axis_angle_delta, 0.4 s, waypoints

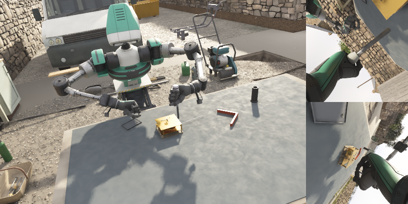R 524 -55 894, 79 46 -41, -57 80 -20, 0, tips 18 41 106, 19 53 107, 6 45 63, -11 43 56, -22 42 51. L 680 108 1021, 76 -65 -2, 65 76 6, 0, tips 35 -65 102, 20 -38 68, 5 -37 68, -9 -32 64, -22 -31 61. Base. Camera 1609 -162 1563, -87 16 -47, 26 96 -14

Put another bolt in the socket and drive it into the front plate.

right position: 2.7 0.9 -0.1; rotation: 0.71 -0.17 -0.69 16.4; thumb: 0.1 0.5 -0.2; index: 0.0 -0.3 -0.2; middle: 0.0 0.0 0.0; ring: 0.0 0.0 0.0; little: 0.1 0.0 0.0
left position: -3.3 -8.6 1.5; rotation: 0.03 0.05 -1.00 8.1; thumb: -0.1 -0.4 -0.2; index: 0.1 -0.6 -1.2; middle: 0.0 -0.7 -1.1; ring: -0.2 -1.0 -0.9; little: -0.1 -1.1 -1.3
